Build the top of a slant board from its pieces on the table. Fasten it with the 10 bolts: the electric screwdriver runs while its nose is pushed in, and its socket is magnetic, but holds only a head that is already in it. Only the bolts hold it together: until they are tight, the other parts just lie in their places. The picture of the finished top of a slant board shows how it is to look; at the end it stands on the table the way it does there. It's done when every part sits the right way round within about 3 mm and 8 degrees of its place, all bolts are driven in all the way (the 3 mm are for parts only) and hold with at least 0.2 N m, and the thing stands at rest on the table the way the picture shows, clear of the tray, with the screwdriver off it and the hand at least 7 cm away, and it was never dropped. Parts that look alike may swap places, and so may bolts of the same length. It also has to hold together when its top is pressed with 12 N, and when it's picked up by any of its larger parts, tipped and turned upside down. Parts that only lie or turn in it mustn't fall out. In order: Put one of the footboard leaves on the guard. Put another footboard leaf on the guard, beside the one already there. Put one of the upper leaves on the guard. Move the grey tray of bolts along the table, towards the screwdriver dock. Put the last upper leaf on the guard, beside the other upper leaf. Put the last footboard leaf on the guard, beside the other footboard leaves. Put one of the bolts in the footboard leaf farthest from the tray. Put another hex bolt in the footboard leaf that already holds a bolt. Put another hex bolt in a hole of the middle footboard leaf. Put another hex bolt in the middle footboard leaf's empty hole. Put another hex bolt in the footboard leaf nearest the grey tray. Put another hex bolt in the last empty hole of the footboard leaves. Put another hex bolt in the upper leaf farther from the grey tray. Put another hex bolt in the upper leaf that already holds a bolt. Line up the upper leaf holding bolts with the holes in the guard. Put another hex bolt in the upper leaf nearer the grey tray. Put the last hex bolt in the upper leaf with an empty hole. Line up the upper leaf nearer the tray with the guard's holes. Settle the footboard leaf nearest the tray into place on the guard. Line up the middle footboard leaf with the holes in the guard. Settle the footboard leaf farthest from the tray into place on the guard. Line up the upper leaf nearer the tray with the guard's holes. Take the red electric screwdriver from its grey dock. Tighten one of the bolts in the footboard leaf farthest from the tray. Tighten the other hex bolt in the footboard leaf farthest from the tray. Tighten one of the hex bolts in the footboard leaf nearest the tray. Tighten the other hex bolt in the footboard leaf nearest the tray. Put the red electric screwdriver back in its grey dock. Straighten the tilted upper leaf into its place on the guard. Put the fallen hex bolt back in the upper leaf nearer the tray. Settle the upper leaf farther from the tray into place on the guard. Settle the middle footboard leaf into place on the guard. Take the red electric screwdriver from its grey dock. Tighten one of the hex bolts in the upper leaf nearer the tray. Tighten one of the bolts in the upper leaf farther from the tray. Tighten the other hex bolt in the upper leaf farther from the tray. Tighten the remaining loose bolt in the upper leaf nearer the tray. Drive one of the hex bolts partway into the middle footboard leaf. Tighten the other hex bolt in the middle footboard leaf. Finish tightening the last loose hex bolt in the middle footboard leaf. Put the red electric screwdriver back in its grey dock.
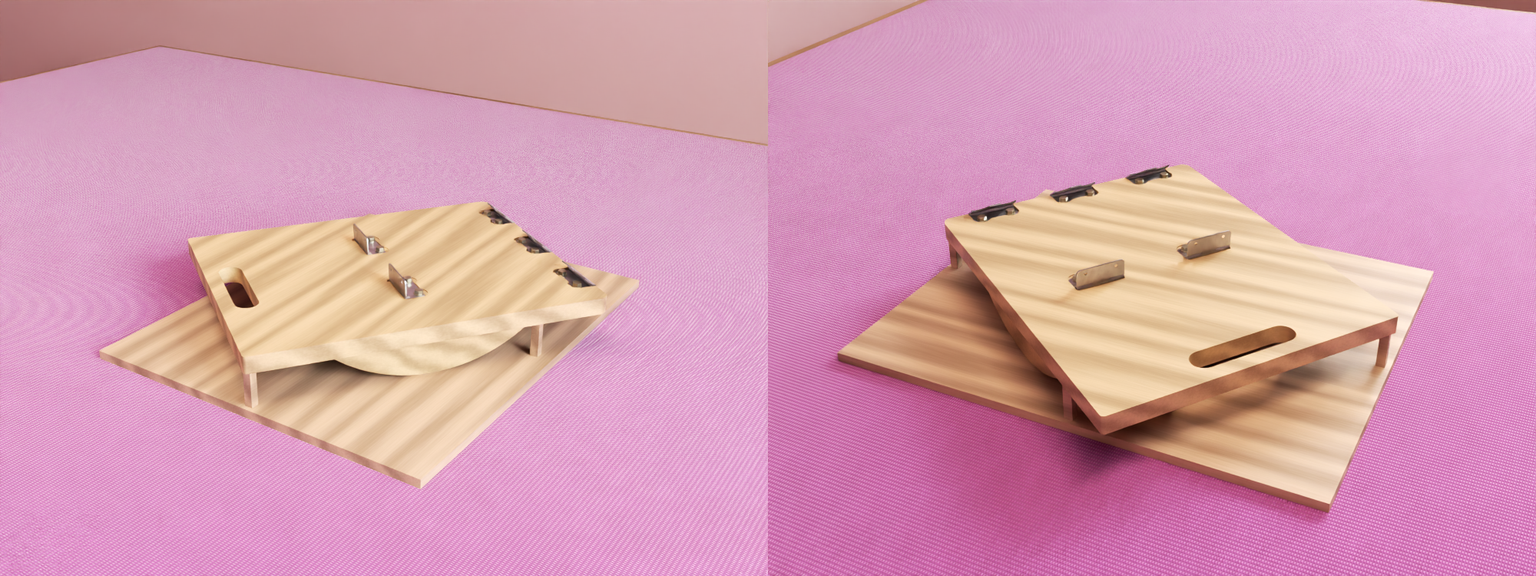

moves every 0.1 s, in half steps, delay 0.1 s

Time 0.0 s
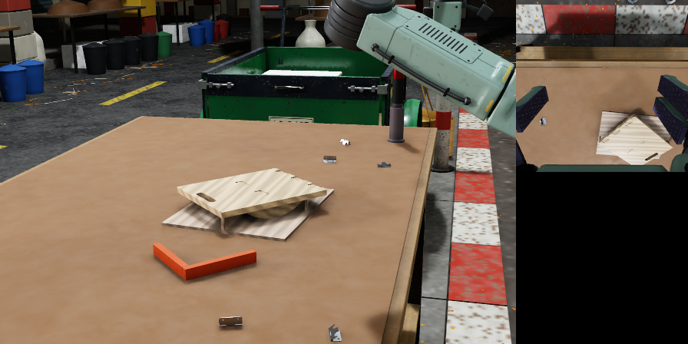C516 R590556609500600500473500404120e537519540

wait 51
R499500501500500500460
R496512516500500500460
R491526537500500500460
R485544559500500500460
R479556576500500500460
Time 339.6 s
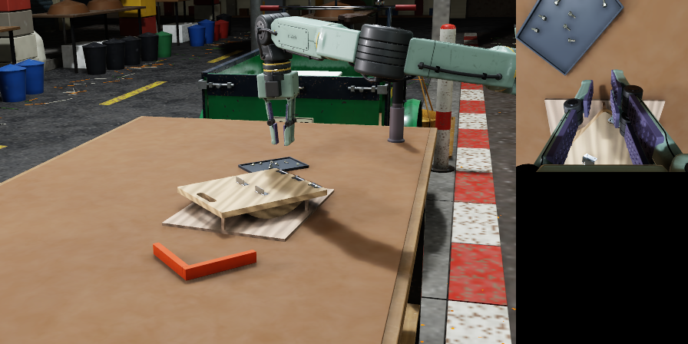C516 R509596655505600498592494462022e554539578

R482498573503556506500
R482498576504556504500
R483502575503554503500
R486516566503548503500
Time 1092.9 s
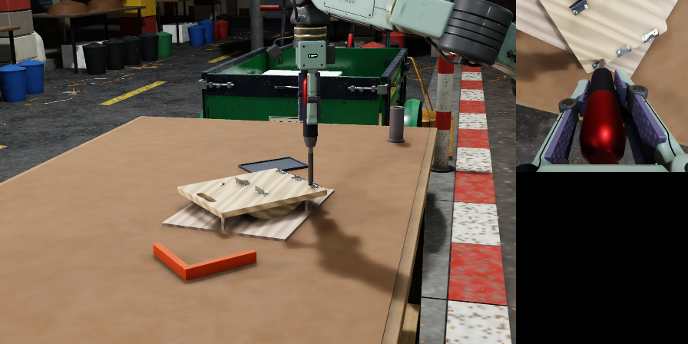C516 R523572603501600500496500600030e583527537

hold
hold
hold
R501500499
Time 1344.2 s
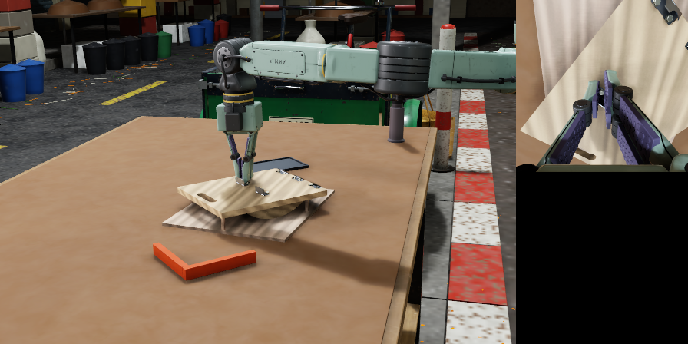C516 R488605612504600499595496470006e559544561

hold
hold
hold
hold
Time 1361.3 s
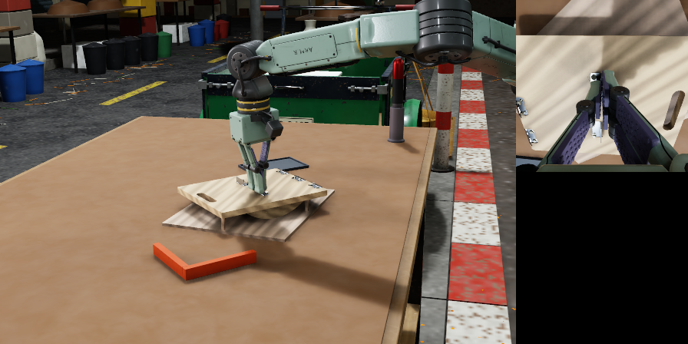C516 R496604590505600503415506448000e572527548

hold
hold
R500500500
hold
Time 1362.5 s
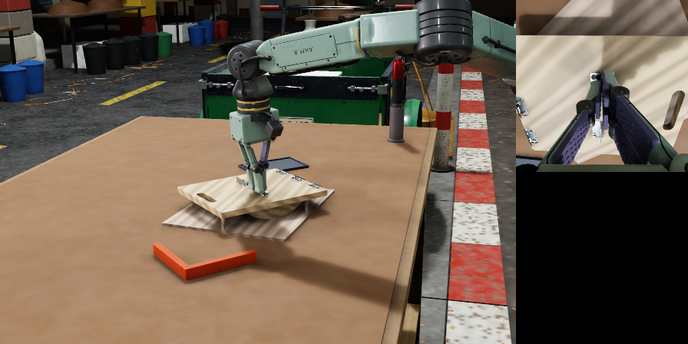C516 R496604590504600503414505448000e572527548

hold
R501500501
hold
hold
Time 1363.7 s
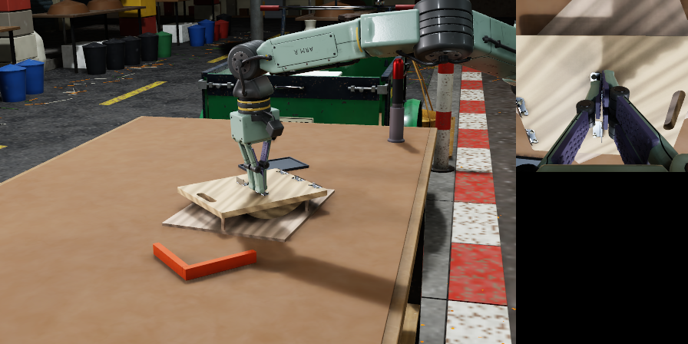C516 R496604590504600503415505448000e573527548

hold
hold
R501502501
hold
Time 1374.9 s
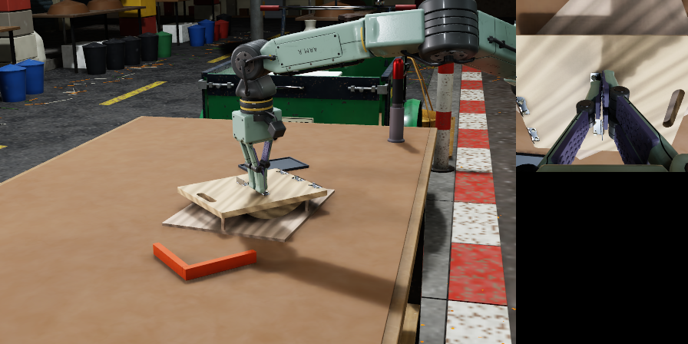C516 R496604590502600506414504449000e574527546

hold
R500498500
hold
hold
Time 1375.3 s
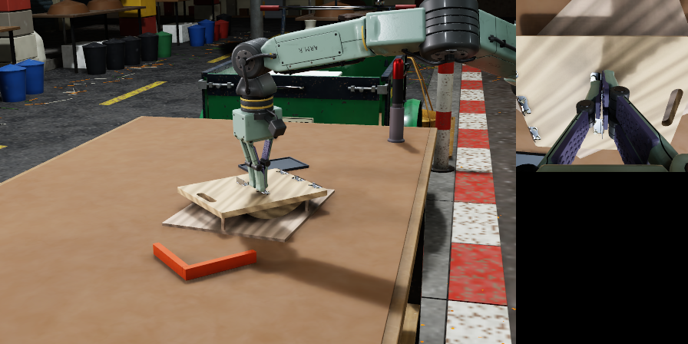C516 R496603590502600506414504449000e575526546

hold
hold
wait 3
R500498500
hold
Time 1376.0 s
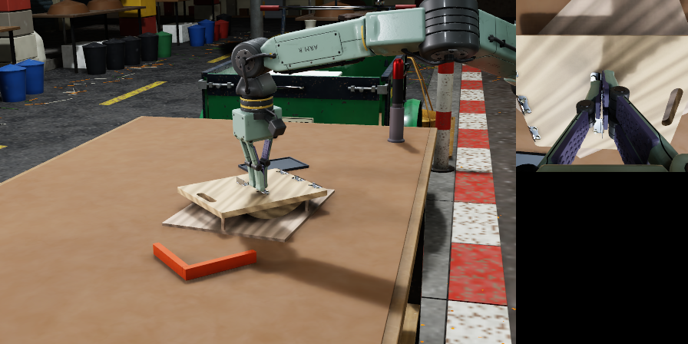C516 R496603590502600506414504449000e574526546

hold
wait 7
R499500501
R499500501500500497500
hold
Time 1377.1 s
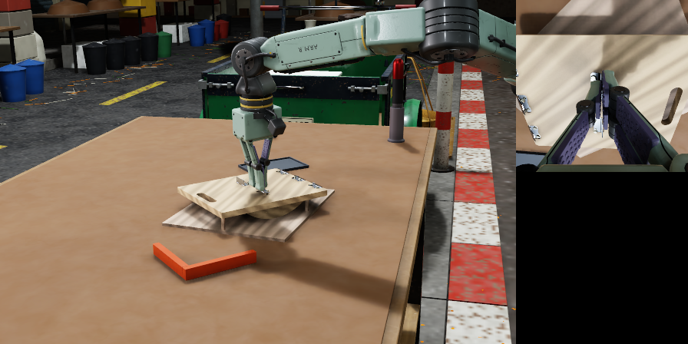C516 R496603590502600506414504449000e574526546

hold
hold
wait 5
R500500500497500500500
R500498500496500499500
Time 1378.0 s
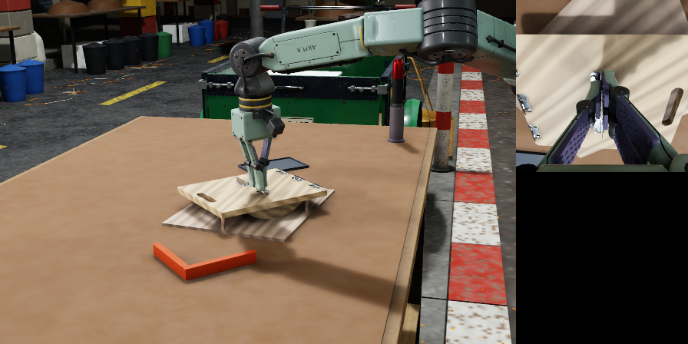C516 R496603590503600505414505449000e574527546

R500498500
hold
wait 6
R500502500
R500506500
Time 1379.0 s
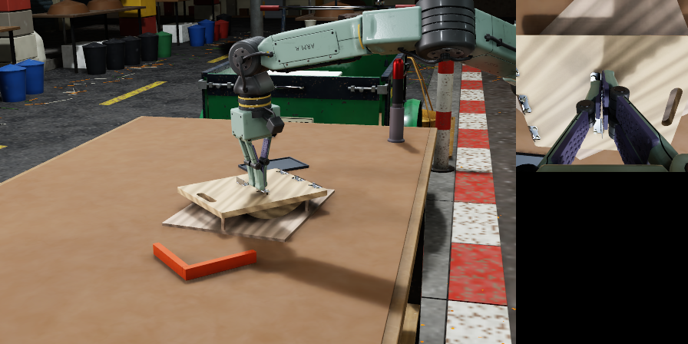C516 R496602590504600504414505449000e573526547

R500510500
R500508500
hold
hold
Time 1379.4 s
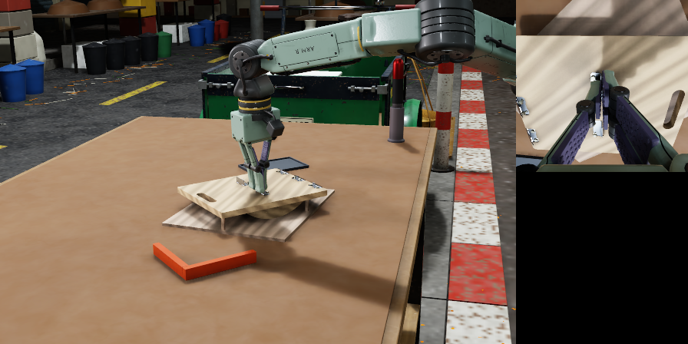C516 R496604590504600504414505449000e573527547

hold
hold
hold
hold
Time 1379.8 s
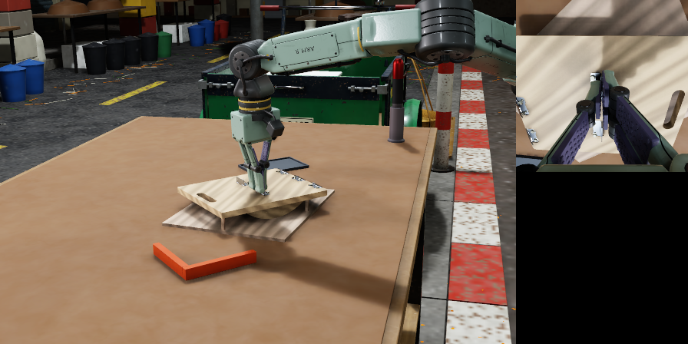C516 R496604590504600504414505449000e573527547

hold
hold
hold
hold
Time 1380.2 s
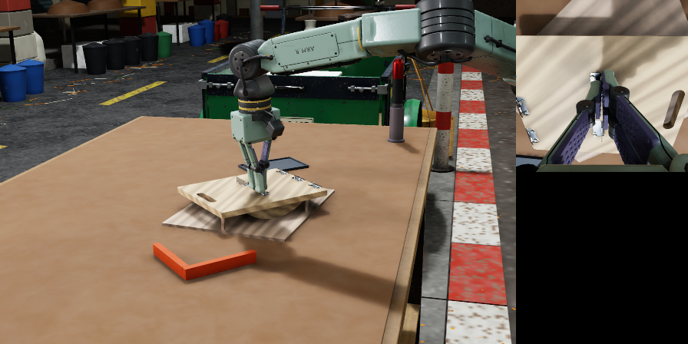C516 R496604590504600504414505449000e573527547

hold
hold
hold
hold
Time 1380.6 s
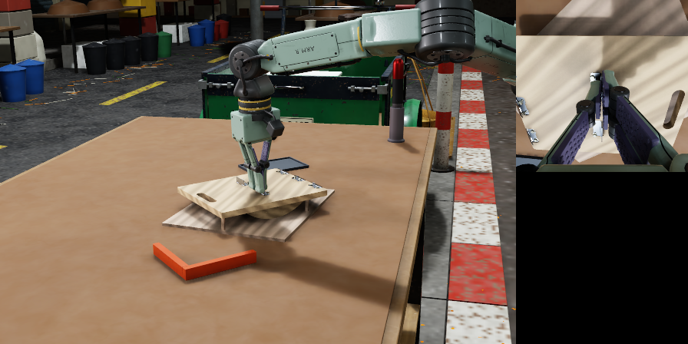C516 R496604590504600504414505449000e573527547

hold
hold
hold
hold
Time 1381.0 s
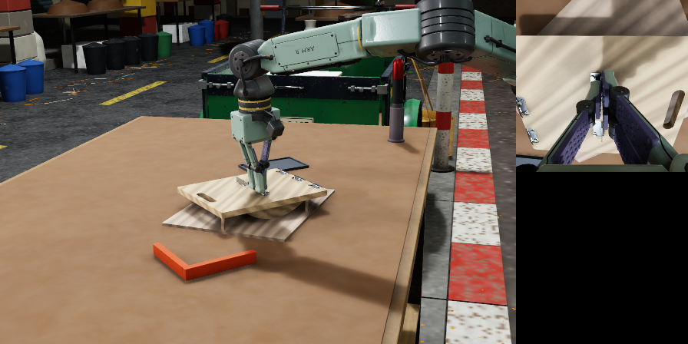C516 R496604590504600504414505449000e573527547

hold
hold
hold
hold
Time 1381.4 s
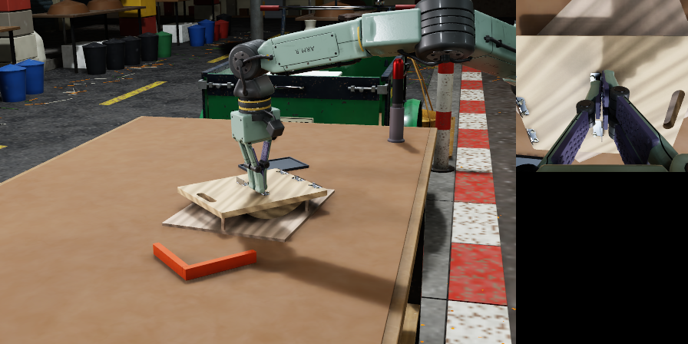C516 R496604590504600504414505449000e573527547

hold
hold
hold
hold
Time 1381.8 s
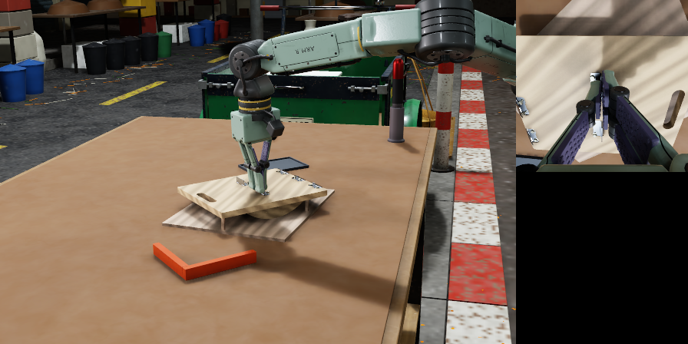C516 R496604590504600504414505449000e573527547

hold
hold
hold
hold
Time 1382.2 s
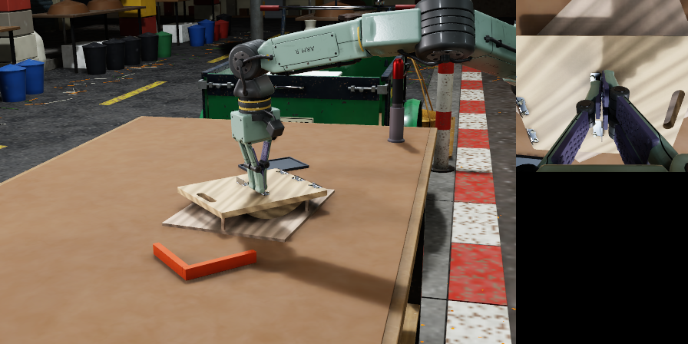C516 R496604590504600504414505449000e573527547

hold
hold
hold
hold
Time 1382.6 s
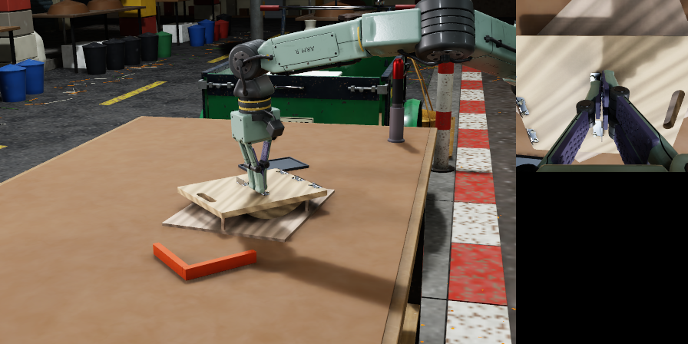C516 R496604590504600504414505449000e573527547

hold
hold
hold
hold
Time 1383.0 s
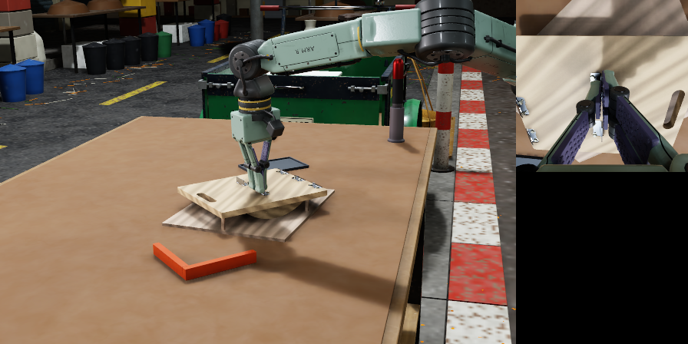C516 R496604590504600504414505449000e573527547

hold
hold
hold
hold
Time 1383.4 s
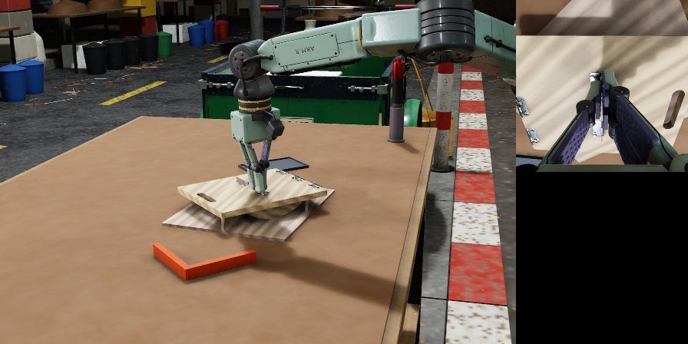C516 R496604590504600504414505449000e573527547

hold
hold
hold
hold
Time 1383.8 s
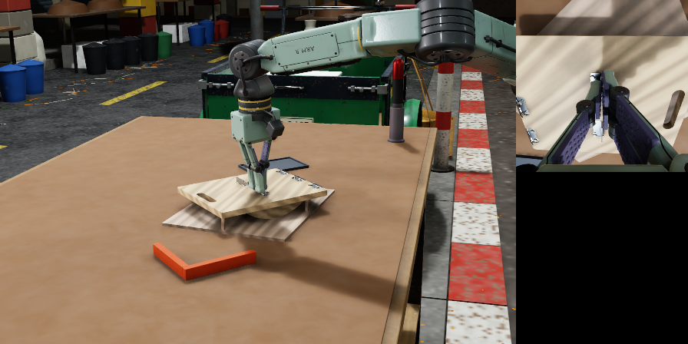C516 R496604590504600504414505449000e573527547

hold
hold
hold
hold
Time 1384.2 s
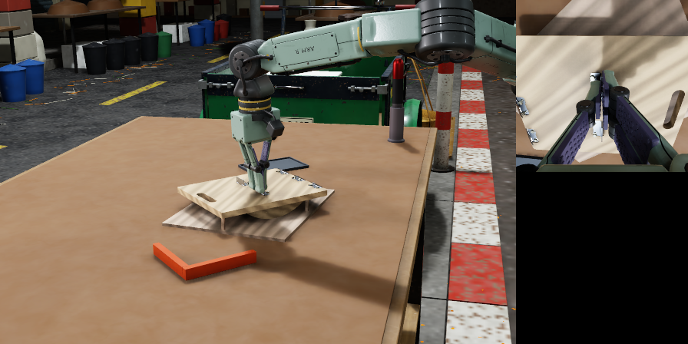C516 R496604590504600504414505449000e573527547

hold
hold
hold
hold
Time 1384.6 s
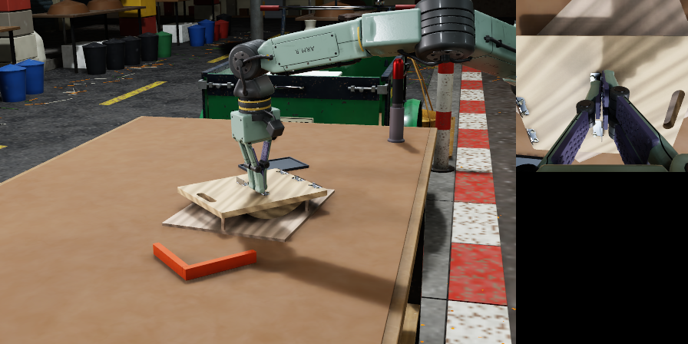C516 R496604590504600504414505449000e573527547

hold
hold
hold
R500502500499500501500
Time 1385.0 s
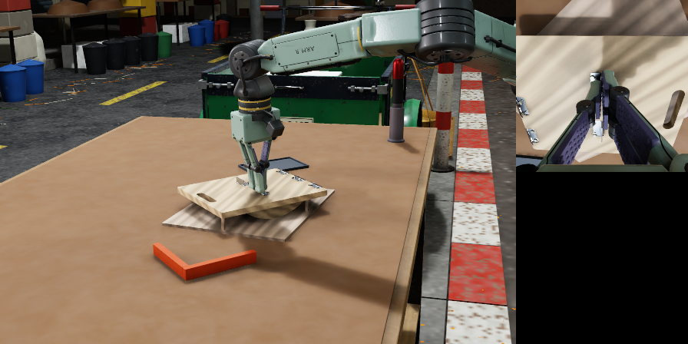C516 R496604590504600504414505449000e573527547

R500502500500500503500
R500502500500500503500
hold
hold
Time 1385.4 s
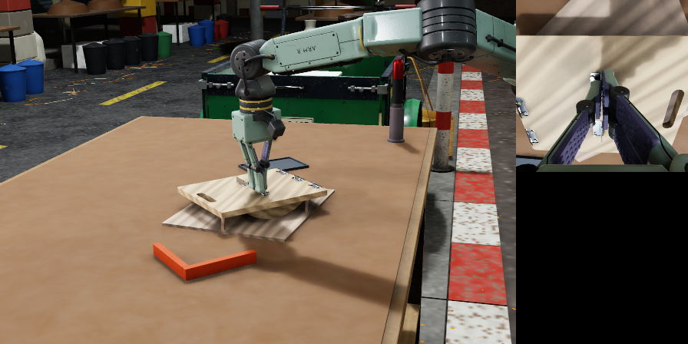C516 R496604590502600504414504449000e574526547

hold
hold
hold
hold
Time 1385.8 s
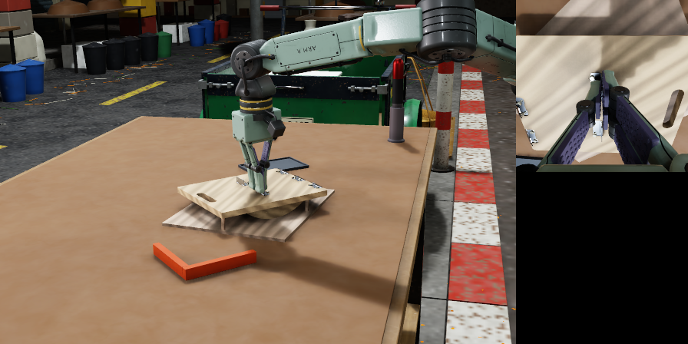C516 R496604590502600503414504449000e574526547

hold
hold
hold
hold
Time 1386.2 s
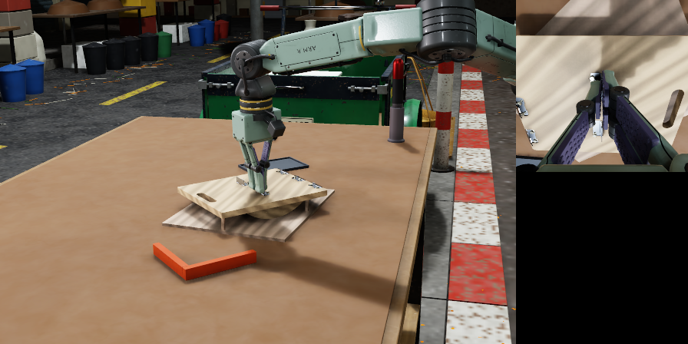C516 R496604590502600503414504449000e574526547

hold
hold
hold
hold
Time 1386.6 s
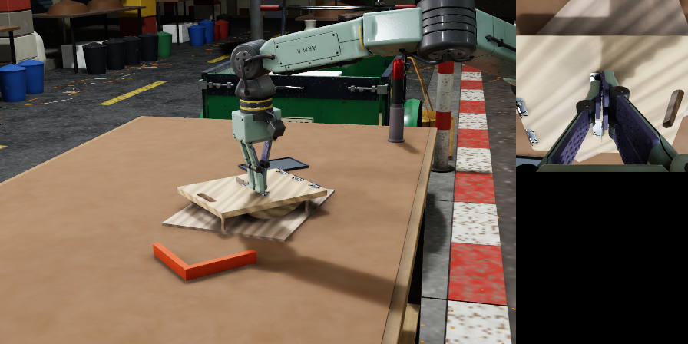C516 R496604590502600503414504449000e574526547

hold
hold
hold
hold
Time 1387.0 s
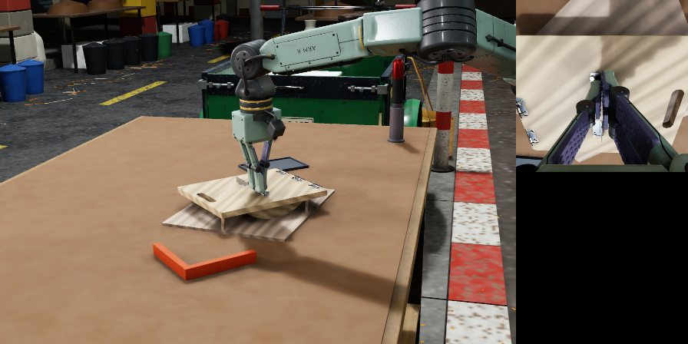C516 R496604590502600503414504449000e574526547

hold
hold
hold
hold
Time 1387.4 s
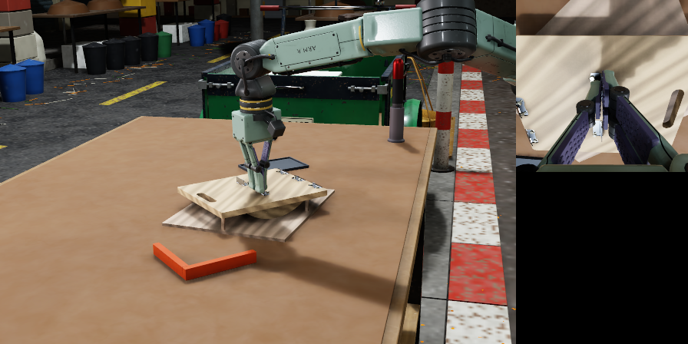C516 R496604590502600503414504449000e574526547

hold
hold
hold
hold
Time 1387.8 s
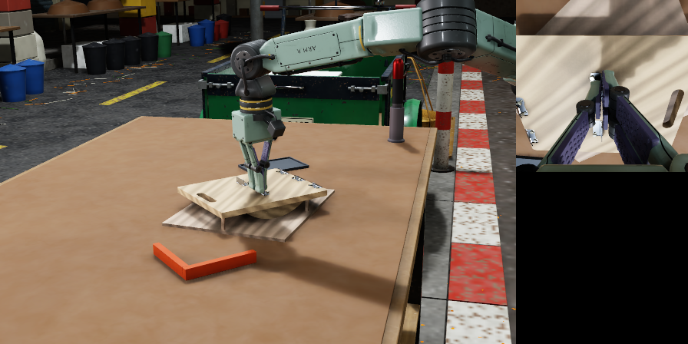C516 R496604590502600503414504449000e574526547

hold
hold
hold
hold
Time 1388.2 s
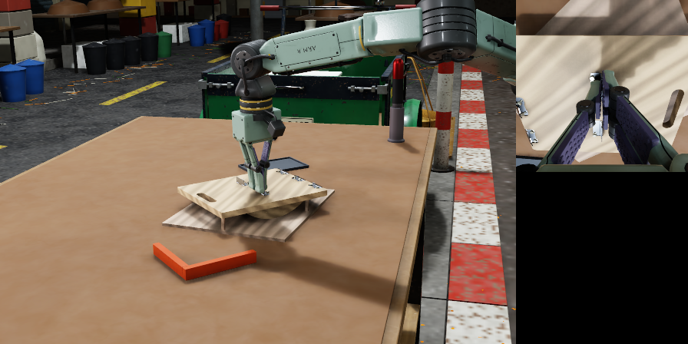C516 R496604590502600503414504449000e574526547

hold
hold
hold
hold
